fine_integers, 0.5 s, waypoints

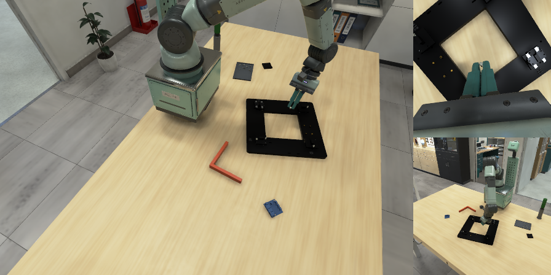R 428 100 95, -14 -39 -91, -99 14 9, 6. Camera 394 -654 743, -26 55 -79, 91 42 -1
42834,10046,9518,18299,-20656,2870,612

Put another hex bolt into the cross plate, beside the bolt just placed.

51495,3558,6939,20338,-14969,7007,602
